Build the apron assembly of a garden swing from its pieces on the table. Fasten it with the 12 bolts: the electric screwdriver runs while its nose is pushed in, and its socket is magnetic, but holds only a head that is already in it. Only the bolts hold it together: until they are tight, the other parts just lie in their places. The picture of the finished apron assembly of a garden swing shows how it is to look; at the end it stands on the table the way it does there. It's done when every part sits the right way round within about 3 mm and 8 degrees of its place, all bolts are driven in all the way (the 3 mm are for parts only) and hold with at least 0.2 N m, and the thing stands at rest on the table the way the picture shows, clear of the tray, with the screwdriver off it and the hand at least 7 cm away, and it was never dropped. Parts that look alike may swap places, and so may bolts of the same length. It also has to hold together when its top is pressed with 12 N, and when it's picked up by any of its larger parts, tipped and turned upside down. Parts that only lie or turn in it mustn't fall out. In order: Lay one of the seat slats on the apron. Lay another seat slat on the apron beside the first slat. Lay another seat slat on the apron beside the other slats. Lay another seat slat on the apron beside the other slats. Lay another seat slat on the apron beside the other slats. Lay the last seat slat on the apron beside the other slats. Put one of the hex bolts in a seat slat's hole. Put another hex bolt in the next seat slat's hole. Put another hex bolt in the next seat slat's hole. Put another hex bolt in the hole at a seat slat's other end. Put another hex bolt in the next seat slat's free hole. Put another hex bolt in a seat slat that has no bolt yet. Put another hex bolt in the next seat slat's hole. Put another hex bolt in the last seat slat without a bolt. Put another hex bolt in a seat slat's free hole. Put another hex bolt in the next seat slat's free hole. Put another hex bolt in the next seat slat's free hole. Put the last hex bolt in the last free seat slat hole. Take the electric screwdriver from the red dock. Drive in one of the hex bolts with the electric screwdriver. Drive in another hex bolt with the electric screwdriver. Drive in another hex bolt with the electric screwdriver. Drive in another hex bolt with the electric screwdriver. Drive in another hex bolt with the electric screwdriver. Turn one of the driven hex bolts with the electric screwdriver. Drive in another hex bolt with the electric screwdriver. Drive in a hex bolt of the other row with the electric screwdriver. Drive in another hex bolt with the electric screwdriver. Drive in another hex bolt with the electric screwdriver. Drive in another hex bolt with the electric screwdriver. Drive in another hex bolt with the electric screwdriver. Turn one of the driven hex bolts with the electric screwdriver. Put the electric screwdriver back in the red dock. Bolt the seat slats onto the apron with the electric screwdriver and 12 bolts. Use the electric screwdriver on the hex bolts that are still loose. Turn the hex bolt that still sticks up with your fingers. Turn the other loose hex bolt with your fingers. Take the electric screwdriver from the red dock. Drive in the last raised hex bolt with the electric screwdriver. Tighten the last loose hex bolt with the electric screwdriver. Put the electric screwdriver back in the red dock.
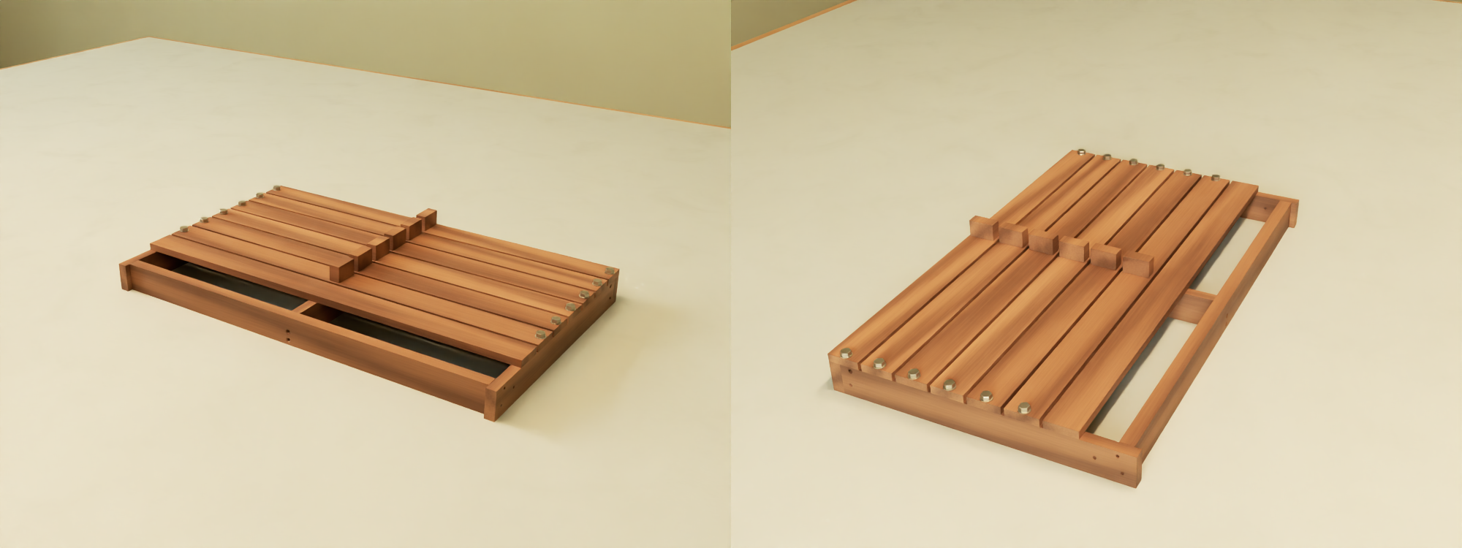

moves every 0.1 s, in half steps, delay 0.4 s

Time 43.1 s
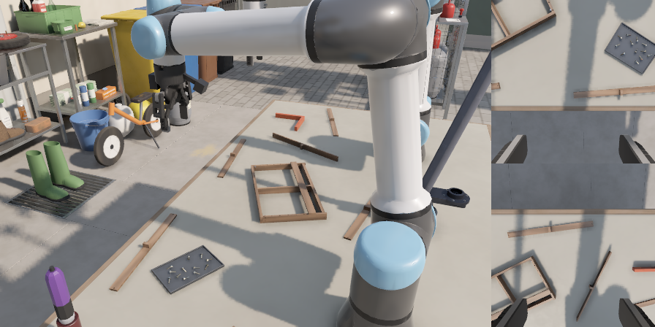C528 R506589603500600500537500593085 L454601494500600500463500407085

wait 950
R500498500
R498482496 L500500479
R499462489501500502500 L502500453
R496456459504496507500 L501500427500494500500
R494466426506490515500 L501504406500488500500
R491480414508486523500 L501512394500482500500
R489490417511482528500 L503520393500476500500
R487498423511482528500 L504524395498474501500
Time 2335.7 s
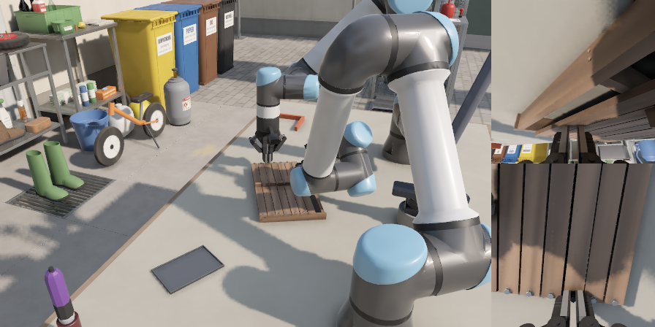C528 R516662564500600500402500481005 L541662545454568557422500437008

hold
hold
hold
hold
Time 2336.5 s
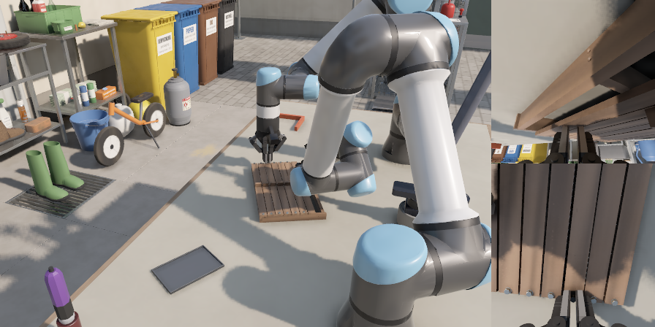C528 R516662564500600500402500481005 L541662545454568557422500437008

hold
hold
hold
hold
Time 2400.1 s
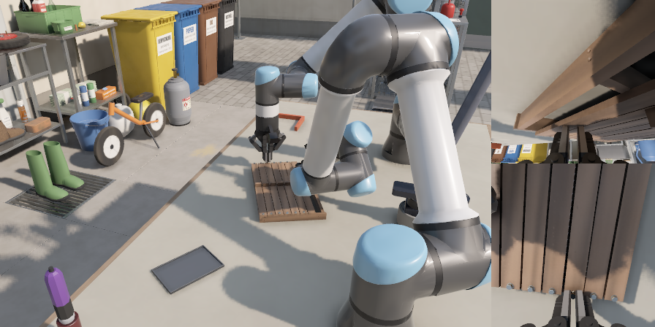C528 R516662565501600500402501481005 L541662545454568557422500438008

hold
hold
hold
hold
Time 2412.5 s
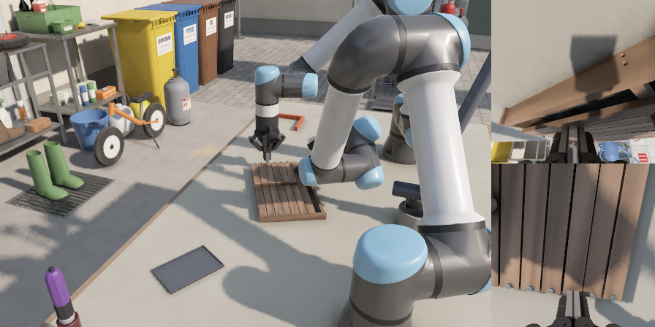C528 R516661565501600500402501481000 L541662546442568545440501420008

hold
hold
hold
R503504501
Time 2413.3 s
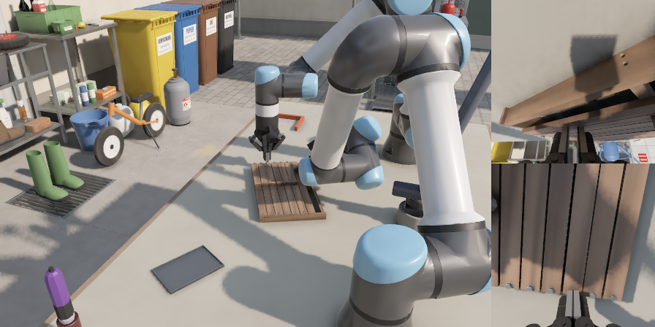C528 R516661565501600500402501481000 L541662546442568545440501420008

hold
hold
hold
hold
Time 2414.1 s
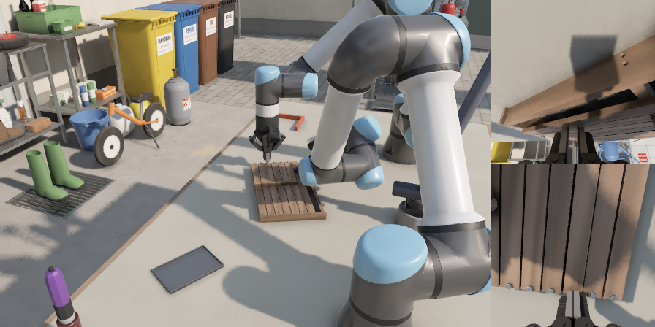C528 R516661565501600500402501481000 L541662546442568545440501420008

hold
hold
hold
hold
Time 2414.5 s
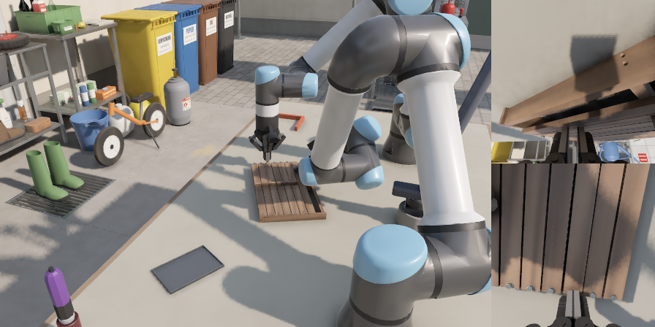C528 R516661565501600500402501481000 L541662546442568545440501420008

hold
hold
hold
hold
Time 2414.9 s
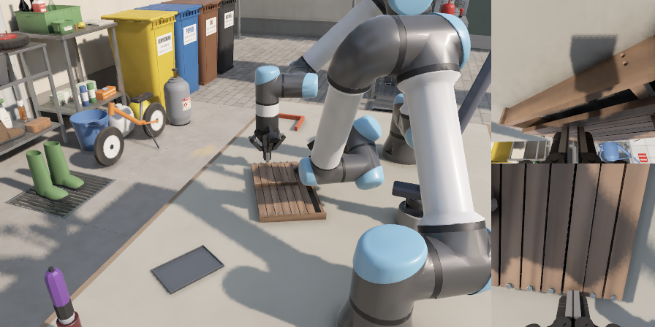C528 R516661565501600500402501481000 L541662546442568545440501420008

hold
hold
hold
hold
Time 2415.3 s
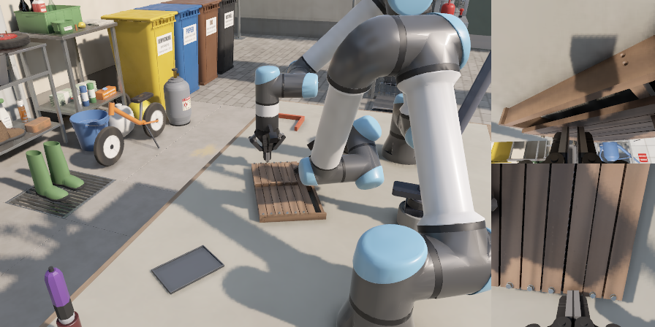C528 R516661565501600500402501481000 L541662546442568544440501420008

hold
hold
hold
hold
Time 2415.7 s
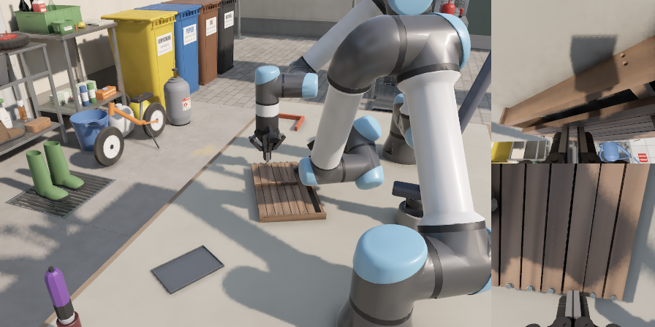C528 R516661565501600500402501481000 L541662546442568544440501420008

hold
hold
hold
hold
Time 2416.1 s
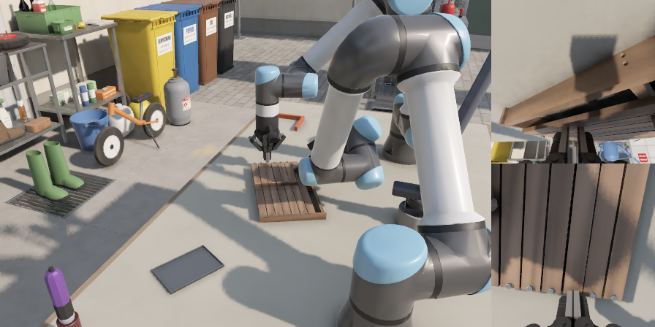C528 R516661565501600500402501481000 L541662546442568544440501420008

hold
hold
hold
hold
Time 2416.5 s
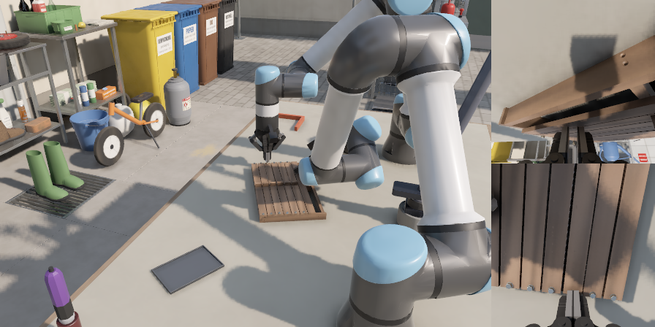C528 R516661565501600500402501481000 L541662546442568544440501420008

hold
hold
hold
hold
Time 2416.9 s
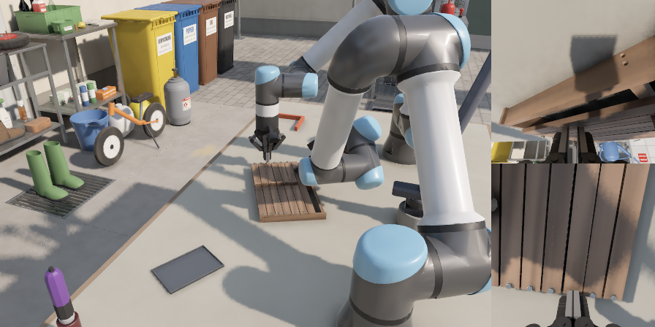C528 R516661565501600500402501481000 L541662546441568544440501420008

hold
hold
hold
hold
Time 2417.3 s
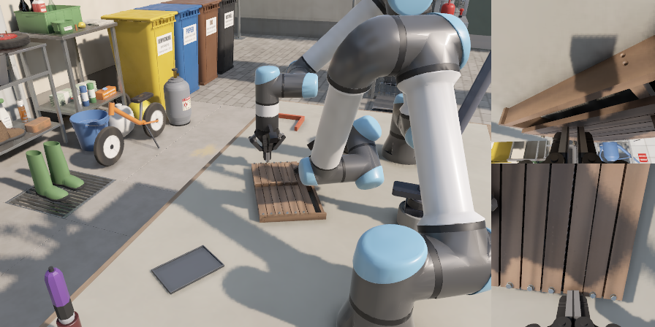C528 R516661565501600500402501481000 L541662546441568544440501420008

hold
hold
hold
hold
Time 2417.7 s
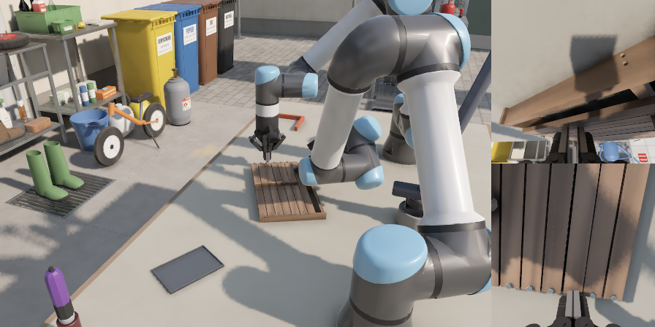C528 R516661565501600500402501481000 L541662546441568544440501420008

hold
hold
hold
hold
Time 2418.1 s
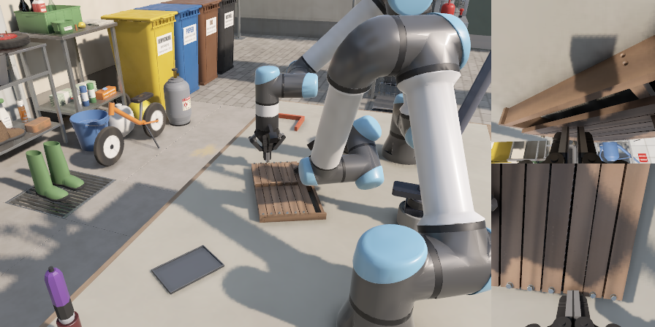C528 R516661565501600500402501481000 L541662546441568544440501420008

hold
hold
hold
hold
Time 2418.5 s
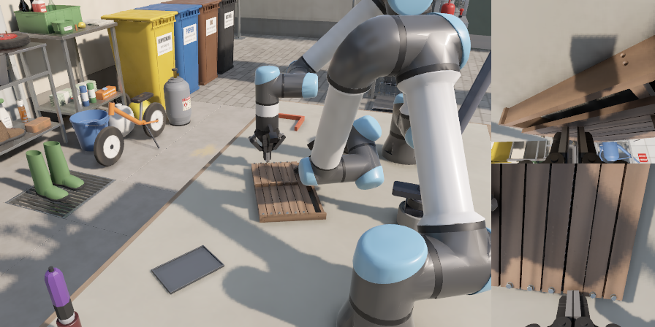C528 R516661565501600500402501481000 L541662546441568544440501420008

hold
hold
hold
hold
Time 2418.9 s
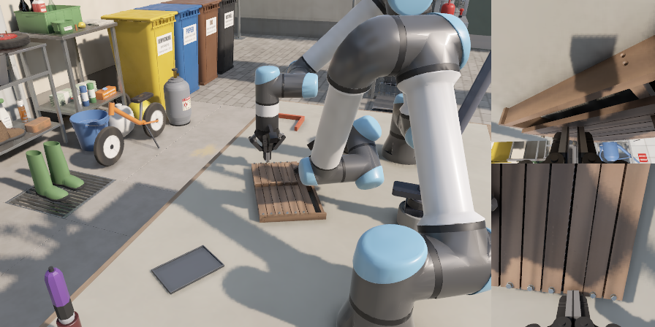C528 R516661565501600500402501481000 L541662546441568544440501420008

hold
hold
hold
hold
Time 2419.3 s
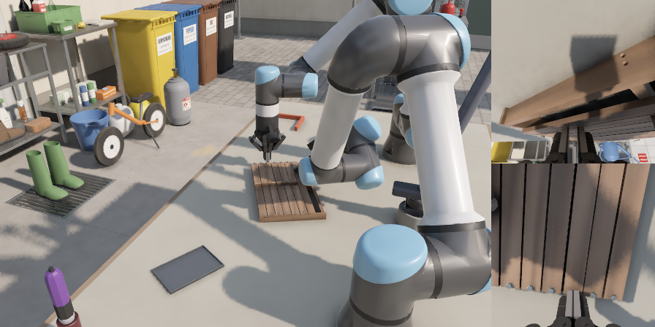C528 R516661565501600500402501481000 L541662546441568544440501420008

hold
hold
hold
hold
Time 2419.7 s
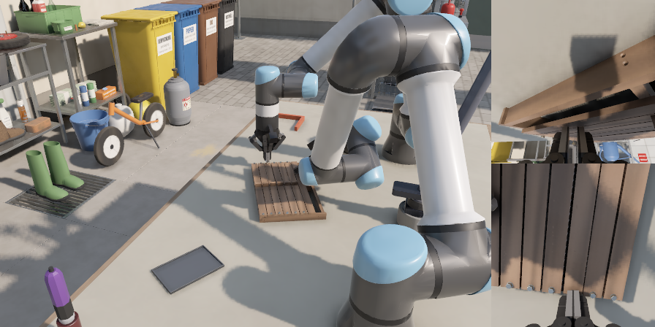C528 R516661565501600500402501481000 L541662546441568544440501420008

hold
hold
hold
hold
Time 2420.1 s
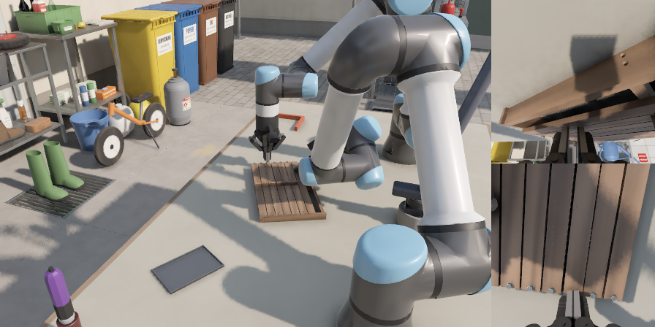C528 R516661565501600500402501481000 L541662546441568544440501420008

hold
hold
hold
hold
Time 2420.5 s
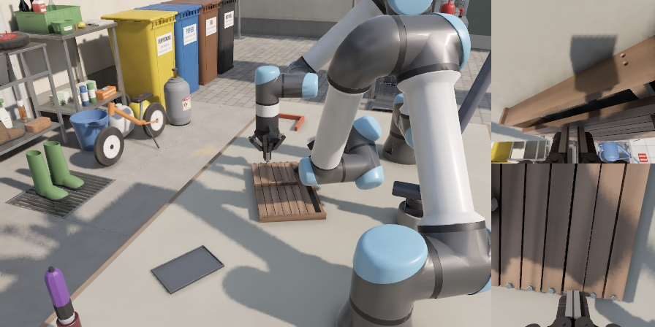C528 R516661565501600500402501481000 L541662546441568544440501420008

hold
hold
hold
hold
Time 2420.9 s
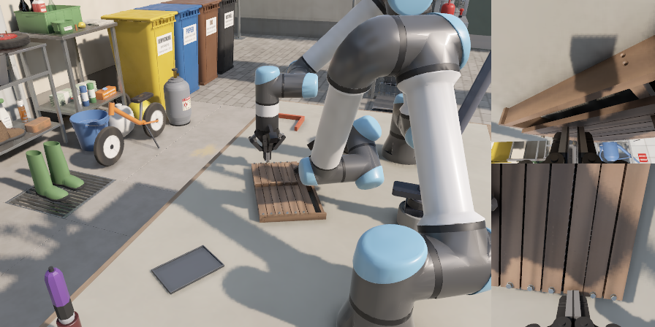C528 R516661565501600500402501481000 L541662546441568544440501420008

hold
hold
hold
hold
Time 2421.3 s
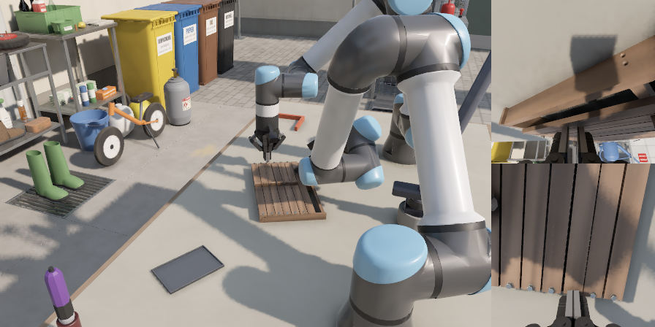C528 R516661565501600500402501481000 L541662546441568544440501420008

hold
hold
hold
hold
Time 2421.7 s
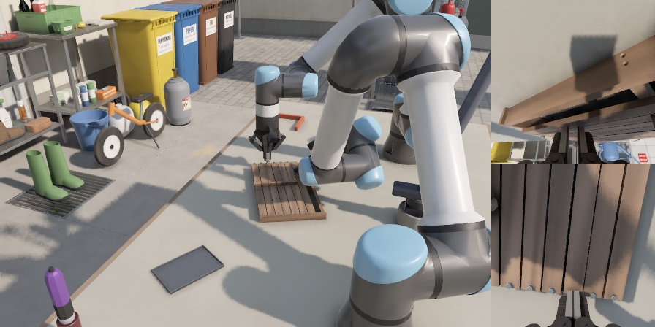C528 R516661565501600500402501481000 L541662546441568544440501420008

hold
hold
R501506502
hold
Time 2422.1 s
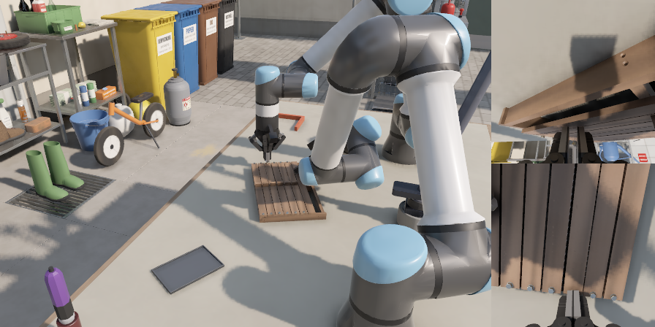C528 R516661565501600500402501481000 L541662546441568544440501420008

hold
hold
hold
hold
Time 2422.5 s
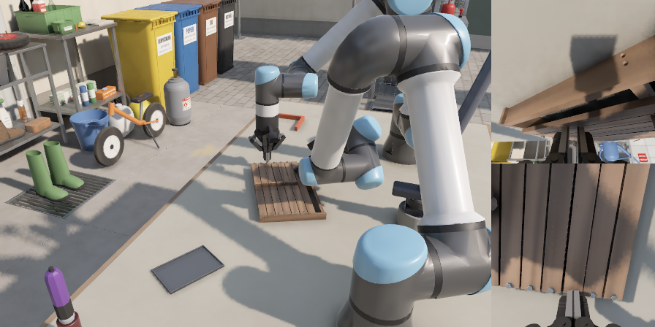C528 R516661565501600500402501481000 L541662546441568544440501420008

R504508503
hold
hold
hold
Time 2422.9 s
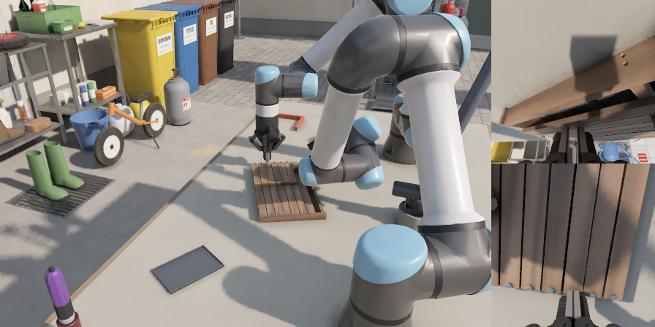C528 R516661565501600500402501481000 L541662546441568544440501420008

R503506501
hold
hold
R501508502
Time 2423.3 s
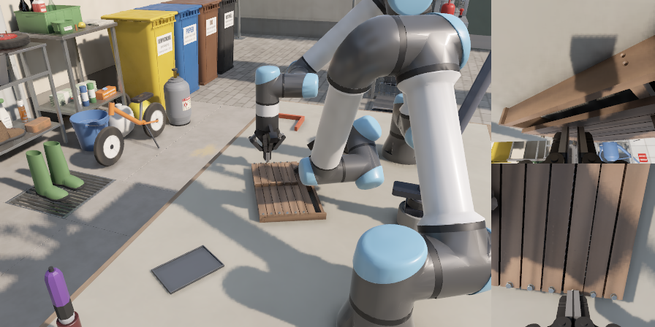C528 R516661565501600500402501481000 L541662546441568544440501420008

hold
R501506502
hold
hold
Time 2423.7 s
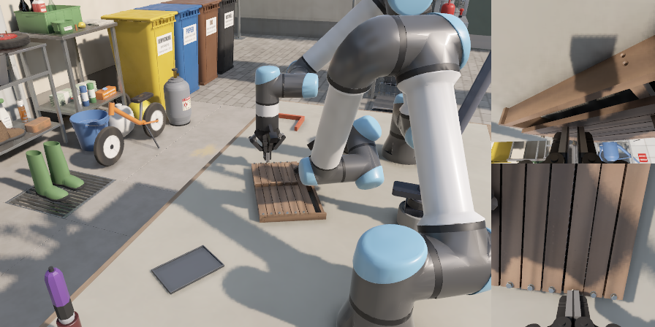C528 R516661565501600500402501481000 L541662546441568544440501420008

hold
hold
hold
hold
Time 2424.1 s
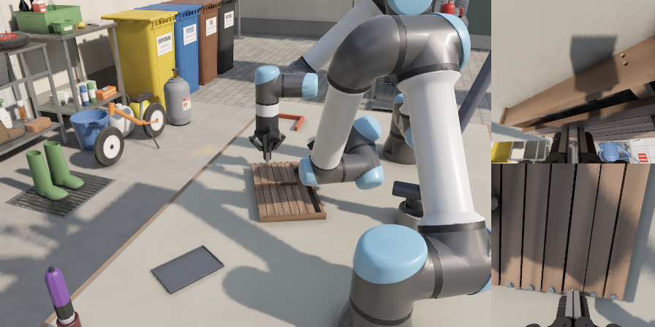C528 R516661565501600500402501481000 L541662546441568544440501420008

hold
hold
hold
hold
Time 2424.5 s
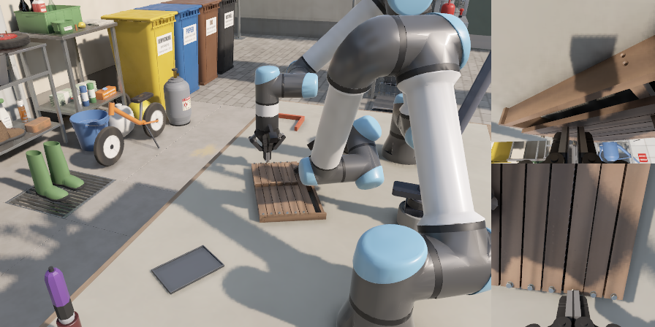C528 R516661565501600500402501481000 L541662546441568544440501420008

hold
hold
R504506503
hold
